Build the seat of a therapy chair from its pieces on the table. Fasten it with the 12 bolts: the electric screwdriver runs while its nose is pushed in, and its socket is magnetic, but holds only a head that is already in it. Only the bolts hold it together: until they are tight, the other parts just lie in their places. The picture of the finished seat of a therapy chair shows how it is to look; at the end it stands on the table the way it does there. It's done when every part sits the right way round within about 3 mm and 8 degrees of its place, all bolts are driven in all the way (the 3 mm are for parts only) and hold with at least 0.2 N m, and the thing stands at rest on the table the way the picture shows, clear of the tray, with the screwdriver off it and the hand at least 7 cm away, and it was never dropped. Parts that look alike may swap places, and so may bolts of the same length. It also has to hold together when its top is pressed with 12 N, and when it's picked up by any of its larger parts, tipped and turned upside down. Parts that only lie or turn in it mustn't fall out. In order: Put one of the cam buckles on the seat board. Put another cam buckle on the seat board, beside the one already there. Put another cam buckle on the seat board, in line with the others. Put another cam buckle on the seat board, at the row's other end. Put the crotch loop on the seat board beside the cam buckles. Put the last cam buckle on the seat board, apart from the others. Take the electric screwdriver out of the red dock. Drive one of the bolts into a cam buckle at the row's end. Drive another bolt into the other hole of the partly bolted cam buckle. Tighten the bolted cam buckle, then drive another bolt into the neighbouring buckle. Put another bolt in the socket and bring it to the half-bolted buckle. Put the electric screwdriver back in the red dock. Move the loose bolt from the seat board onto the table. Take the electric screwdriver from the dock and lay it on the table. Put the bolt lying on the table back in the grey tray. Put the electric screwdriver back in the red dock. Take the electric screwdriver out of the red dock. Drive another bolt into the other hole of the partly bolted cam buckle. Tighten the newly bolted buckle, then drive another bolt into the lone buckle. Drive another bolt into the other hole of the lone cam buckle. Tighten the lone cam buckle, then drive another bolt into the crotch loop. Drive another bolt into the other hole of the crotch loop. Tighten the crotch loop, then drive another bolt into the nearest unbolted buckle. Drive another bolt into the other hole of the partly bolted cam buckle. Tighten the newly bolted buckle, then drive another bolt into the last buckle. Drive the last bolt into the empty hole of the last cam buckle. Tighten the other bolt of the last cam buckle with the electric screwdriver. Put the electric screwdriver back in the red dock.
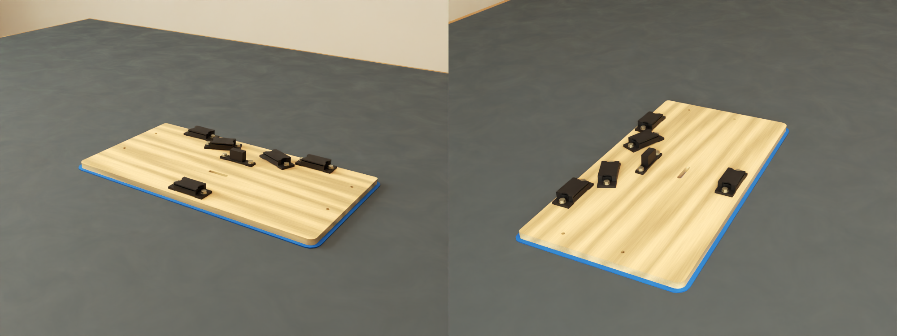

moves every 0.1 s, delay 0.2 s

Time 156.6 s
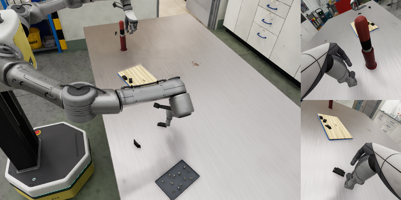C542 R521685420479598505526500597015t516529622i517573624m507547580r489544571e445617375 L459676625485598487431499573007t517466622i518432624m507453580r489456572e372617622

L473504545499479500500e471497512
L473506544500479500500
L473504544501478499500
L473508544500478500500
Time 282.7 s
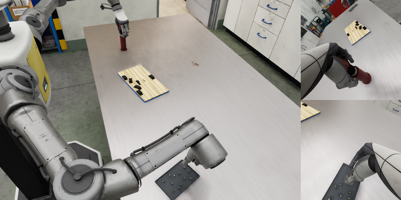C542 R534682363457590507573530561000t518539622i519563624m507547580r489544572e460617304 L453669602501600503443498582049t513482634i526416635m507416635r489457571e365602586

R495508498490527490500
R495509499491526489500
R495509499492526488500
R495510498493526487500e494509496
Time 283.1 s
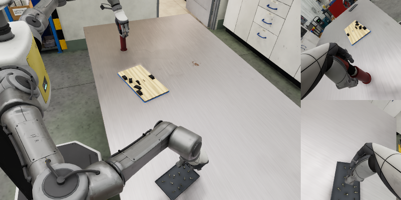C542 R533686362472596508594525523000t518539622i519563624m507547580r489544572e453613299 L453669602501600503443498582049t513482634i526416635m507416635r489457571e365602586

R495510498495525486500
R496510499496523486500
R497507500497518489500
R498505500497512493500
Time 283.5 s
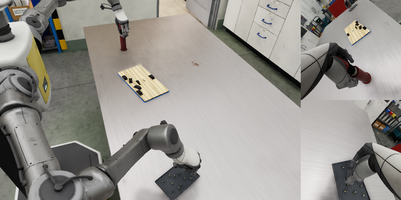C542 R532691362494600507598507484000t518539622i519563624m507547580r489544572e451619297 L453669602501600503443498582049t513482634i526416635m507416635r489457571e365603586

R499502500498506497500
hold
hold
hold
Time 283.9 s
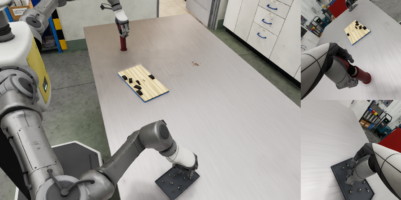C542 R532692362501600504596501473000t518539622i519563624m507547580r489544572e451623298 L453669602501600503443498582049t513482634i526416635m507416635r489457571e365603586

R499500499
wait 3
Lt501496500i500503500m500503500
Lt501494500i500505500m500505500
Li500505500m500505500
Lt501496500i500505500m500505500
Lt500497500i500505500m500505500
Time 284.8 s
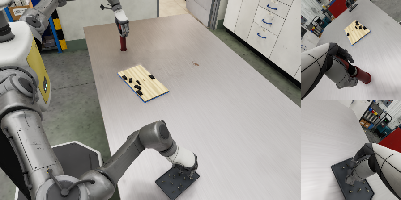C542 R532693362501600504596501473000t518539622i519563624m507547580r489544572e451623298 L453669602501600503443498582041t514477634i526420635m507420635r489457571e365603586

Lt500497500i500505500m500505500
Lt500497500i500505500m500505500
Lt501497500i500505500m500505500
Lt501497500i500505500m500505500
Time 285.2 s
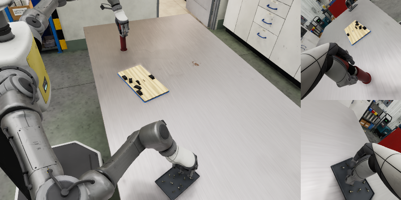C542 R532693362501600504596501473000t518539622i519563624m507547580r489544572e451623298 L453669602501600503443498582032t515474634i526426635m507426635r489457571e365603586

Lt501496500i500505500m500501500
Lt500501500i500505500m500500499
Li500505500
Lt500494499i499503499m500505499
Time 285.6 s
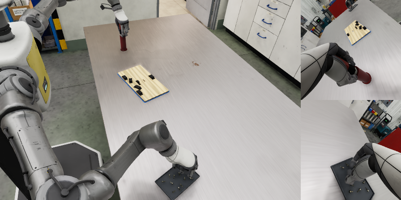C542 R532693362501600504596501473000t518539622i519563624m507547580r489544572e451623298 L453669602501600503443498582025t515472634i526432635m507428636r489457571e365603586

Lt502475493i498511496m499513496r500500498
Lt505460484i497519492m499520492r500500497
Lt506454478i496523490m499524489
Lt506455478i496524490m499525488r500500497
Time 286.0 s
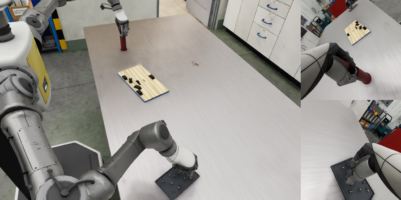C542 R532693361501600504596501473000t518539622i519563624m507547580r489544572e451623298 L453669602502600503443499582023t515470634i526433636m507428636r489456569e365603586

Lt506455478r500500497
Lt506456478i497526489m499518492r500500497
Lt506456478r500499497
Lt506456478r500499497
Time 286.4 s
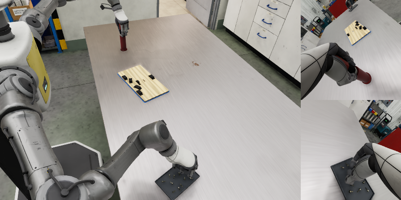C542 R532693362501600504596501473000t518539622i519563624m507547580r489544572e451623298 L453669602502600503443499582020t515469634i527433636m507433634r489456566e365603586

Lt506456478i490517492m498520491r500499497
Lt506456478m498520490r500499497
Lt506456477i489517491
Lt506456478i491520490r500499498
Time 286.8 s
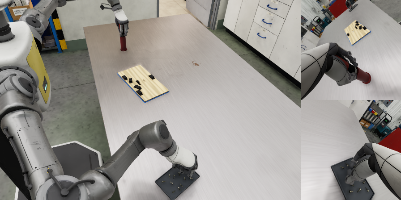C542 R532692362501600504596501473000t518539622i519563624m507547580r489544572e451623298 L452669602501600503443499582017t516468634i530437635m505432634r489455562e365603586

Lt506457478i492522490r500499499
Lt504468487i496517493m501514494
Lt501490498i500508498m501504499r500500501
Lt500500499i505503499m500499500r500501501
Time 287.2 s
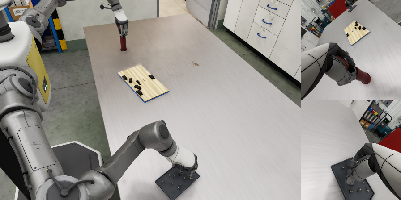C542 R532693362501600504596501473000t518539622i519563624m507547580r489544572e451623298 L453669602501600503444499583020t516468634i523432636m505433634r489454560e365603586

Lt500500499i503502499
Li501500500m499499500
Lt500499500i501499500m500499500
Lt500502500i501496500m500496500
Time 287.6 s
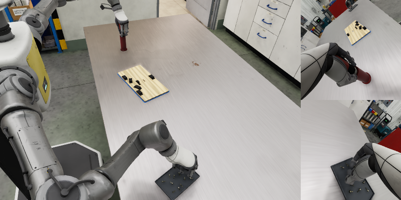C542 R532693362501600504596501473000t518539622i519563624m507547580r489544572e451623298 L453669602501600503443499582023t515471633i528433636m504431634r489455561e365603586

Lt499505500i500490499m501492500r500501503
Lt499509501i498488500m501489501r500501506
Lt499508500i498489500m502489501r500502507
Lt499505500i498494500m501494500r500501506
Lt500501500m501498500r500500504
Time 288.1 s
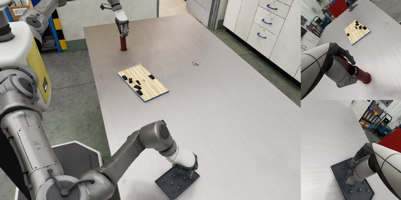C542 R532693362501600504596501473000t518539622i519563624m507547580r489544572e451623298 L453669602501600503443499582039t514477634i527423635m505421635r489456565e365603586

Lm501501500
L499497499
L500495499m500501500r500500501
L500496500
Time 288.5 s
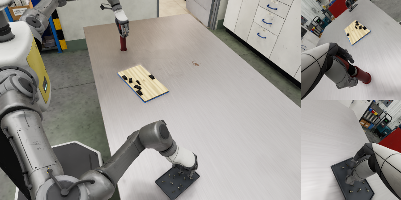C542 R532693362501600504596501473000t518539622i519563624m507547580r489544572e451623298 L453669602501600503443499582045t514480634i526419635m507418635r489456570e365603586

hold
L500501500
L500502500t500498500i500501500m500502500
Lt501495500i500504500m500505500
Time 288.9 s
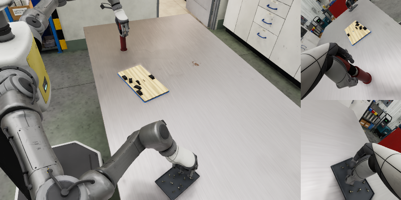C542 R532693362501600504596501473000t518539622i519563624m507547580r489544572e451623298 L453668602501600503443499582045t514480634i526419635m507418635r489456571e365603586

L499500499
Lt501496500i500504500m500505500
Lt501496500i500504500m500505500
Li500504500m500505500
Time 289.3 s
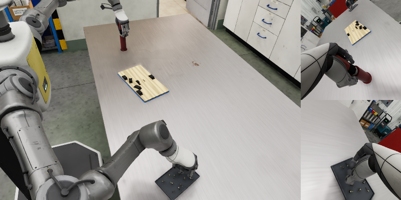C542 R532693362501600504596501473000t518539622i519563624m507547580r489544572e451623298 L453669602501600503443499582037t514475634i526422635m507423635r489456571e365603586

Lt501496500i500504500m500505500
Lt501496500i500504500m500505500
Li500504500m501500500
Lt500501500i500504500m500499499
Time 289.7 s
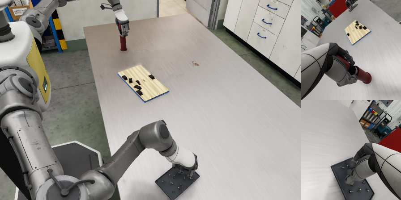C542 R532693362501600504596501473000t518539622i519563624m507547580r489544572e451623298 L453669602501600503443499582028t515472634i526427635m507428636r489456571e365603586

Li500504501
Li500504501
Li499505500
Lt501488498i499505498m500504499r500500499
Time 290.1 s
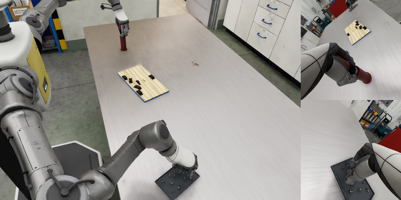C542 R532693362501600504596501473000t518539622i519563624m507547580r489544572e451623298 L453669602501600503443499582027t515472634i526431636m507427635r489456571e365603586

Lt503471491i497513495m500512496r500500497
Lt505457481i496521491m499519492
Lt505457479i496525489m499517492r500500497
Lt505456478i496527488m499518492r500500497
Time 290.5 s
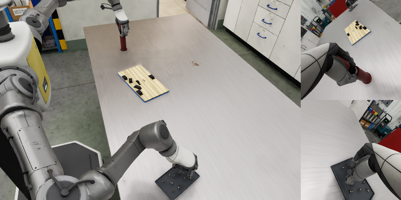C542 R532693362501600504596501473000t518539622i519563624m507547580r489544572e451623298 L453669602501600503443499582021t515469634i526431636m507432634r489456569e365603586

Lt505456478i496528488r500500497
Lt505457478r500499497
Lt505457478r500499497
Lt505457478r500499497
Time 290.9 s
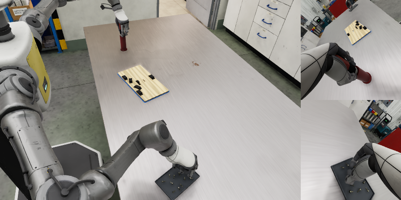C542 R532692362501600504596501473000t518539622i519563624m507547580r489544572e451623298 L453669602501600503443499582020t516468634i524431636m506433633r489456566e365603586

Lt505457478r500499497
Lt504457478r500499497
Lt504457478r500499498
Lt504457478r500499499
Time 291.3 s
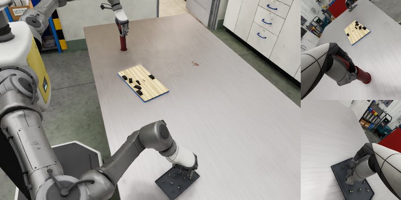C542 R532693362501600504596501473000t518539622i519563624m507547580r489544572e451623298 L453669602501600503444499583020t516468634i521431636m506433633r489455562e365603586

Lt504457479
Lt503457479
Lt503457479
Lt503457479
Lt503457479
Lt502457479
Lt502457479
Lt502457479
Lt501457479
Lt501457479
Lt501457479
Lt500457479
Lt500457479
Lt500457479
Lt500457479
Lt499457479
Lt499457479
Lt499457479
Lt498457479
Lt498457479
Lt498457479
Lt498457479
Lt497457479
Lt497457479
Lt497457479
Lt496457479
Lt496457479
Lt496457479
Lt495457479
Lt495457479
Lt495457479
Lt495457479
Lt495457479
Lt495457479
Lt495457479
Lt495457479
Lt495457479
Lt495457479
Lt495457479
L500498500t495457479
R501502504 L501493500t495457479
R503506509 L501486500t495457479
R505509510 L500474499t495457479
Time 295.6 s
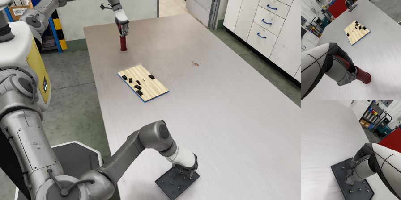C542 R532693362501600504596501473000t518539622i519563624m507547580r489544572e452623299 L453668602501600503444498583020t516468634i521431636m506433633r489454560e365603586

R505510509 L498464498t495457479
R502508505 L497459499t495457479
R499505501 L498459499t495457479
R499503499 L499460499t495457479
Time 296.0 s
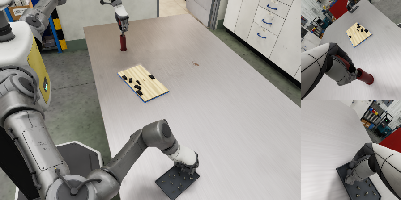C542 R534697366500600504596501473000t518539622i519563624m507547580r489544572e455629302 L453657602502600503443498582020t516468634i520432636m505433633r489454560e364598585

L500462499t495457479
L500470499t495457479
L500481499t495457479
L500490499t495457479
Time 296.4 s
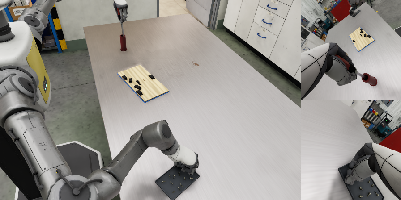C542 R534697366501600504596500473000t518539622i519562623m507547580r489544572e455629302 L453641602502600503443499582020t516468634i520432636m505433633r489454560e364594584

Ri499501501 L499496499t495457479
Lt495457479e502497499
Lt495457479
Lt495457479
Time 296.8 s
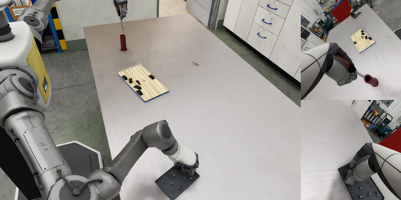C542 R534697366501600504596500473000t518539622i519562623m507547580r489544572e455629302 L453638602501600503443499582020t516468634i520432636m505433633r489454560e365593584

Lt495457479
Ri499501502 Lt495457479
Lt495457479
Ri499502502 Lt495457479
Lt495457479
Lt495457479
Lt495457479
Lt495457478
Lt495457478
Lt495457478
Lt495457479
Ri499503501 Lt495457479
Lt495457479
Lt495457479
Lt495457479
Lt495457479
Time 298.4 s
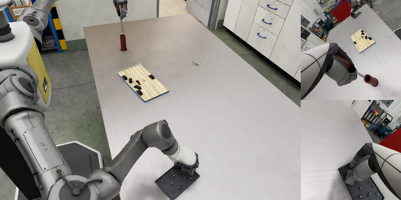C542 R534697366501600504596500473000t518539622i519562624m507547580r489544572e455629302 L453638602502600503443499582020t516468634i520432636m505433633r489454560e365593584

Ri499503502 Lt495457479
Lt495457479
Lt495457479
Lt495457479
Lt495457479
Lt495457479
Lt495457479
Ri499503503 Lt495457479
Lt495457479
Lt495457479
Lt495457479
Lt495457479
Lt495457479
Lt495457479
Lt495457479
Ri499504502 Lt495457479
Lt495457479
Lt496457479
Lt496457478
Lt496457478
Ri499504501 Lt496457479
Lt496457479
Lt496457479
Lt496457479
Rt500501500i499503502 Lt496457479
Rt501504500i500498501 Lt496457479
R499503499t501505500i501496501 Lt496457479
Rt501505500 Lt496457479
Rt500504500i500496500 Lt496457479
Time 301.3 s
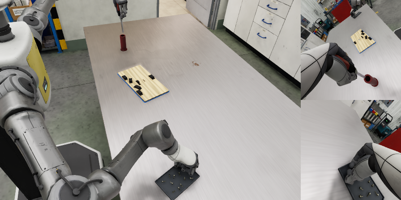C542 R534697366501600504596500473000t518542622i519561623m507547580r489544572e455629302 L453638602501600503443499582020t516468634i520432636m505433633r489454560e365593584

Ri500496501 Lt496457479
Rt500502499i500498499r500500499 Lt496457479
Rt500505498i500497498m500500497r500500497 Lt496457479
Rt500505498 Lt496457479
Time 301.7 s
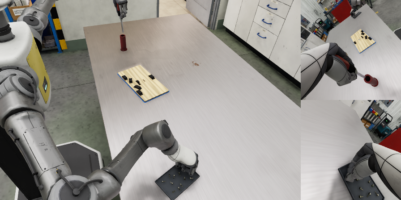C542 R534697366501600504596500473000t519545622i520557623m507547580r489544572e455629302 L453638602501600503443499582020t516468634i520432636m505433633r489454560e365593584

Rm500500496r500500497 Lt496457479
Rm500500497r500500497 Lt496457479
Rm500500497r500500497 Lt496457479
Rm500500497r500500497 Lt496457479
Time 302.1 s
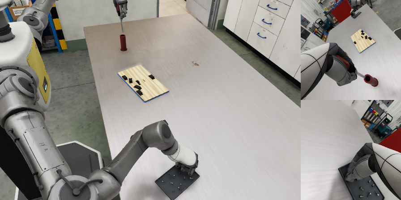C542 R534698366501600504596500473000t519546622i520558622m507547576r489544568e455629302 L453638602501600503443499582020t516468634i520432636m505433633r489454560e365593584

Rm500500497r500501497 Lt496457479
Rm500500497r500501497 Lt496457479
Rm500501497 Lt496457479
Rr500501498 Lt496457479
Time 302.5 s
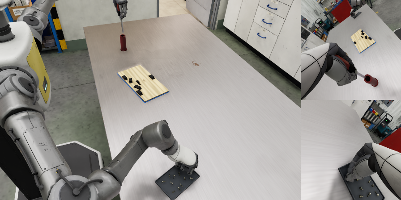C542 R534698366501600504596500473000t519546622i520558622m507547572r489545564e455629302 L453638602501600503443499582020t516468634i520432636m505433633r489454560e365593584

Lt496457479
Ri501496499 Lt496457479
Lt496457479
Lt496457479
Lt496457479
Rt500504498 Lt496457479
R498500499 Lt496457479
R498495500 Lt496457479
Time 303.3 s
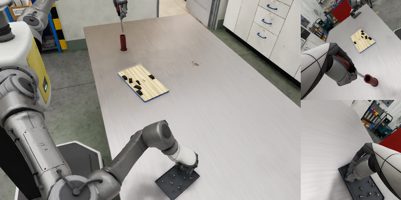C542 R534698366501600504596500473000t519545622i520557623m507548570r489546562e455629302 L453638602501600503443499582020t516468634i520432636m505433633r489454560e365593584

R498489502500496500500 Lt496457479
R499483505500491500500 Lt496457479
R499481509500484500500 Lt496457479
R499483515500476500500 Lt496457479
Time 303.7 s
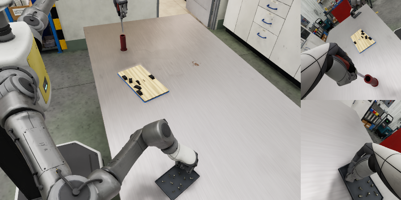C542 R534695367500600504597501477000t519545622i520557623m507548570r489546562e454626301 L453638602501600503443499582020t516468634i520432636m505433633r489454560e365593584

R500484517501472500500 L502498495500499500500t496457479
R499485517501470500500 L506497489500498501500t496457479
R498487516501470500500e503482500 L513495480500496502500t496457479
R498488518501470500500 L521494470499493504500t496457479e513501500
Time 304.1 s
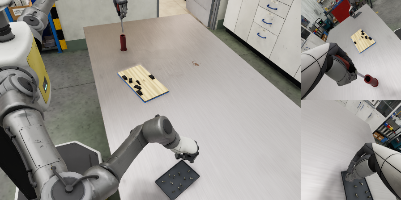C542 R534688374499600504599501513000t519545622i520557623m507548570r489546562e454620299 L454637601501600503442499582020t516468634i520432636m505433633r489454560e365593584

R498489518501470500500 L527494464499492505500t496457479
R498489517501470500500 L530493460499492505500t496457479
R497493518501469500500 L531496459498491505500t496457479
R498492519501469500500 L533495459498491504500t496457479
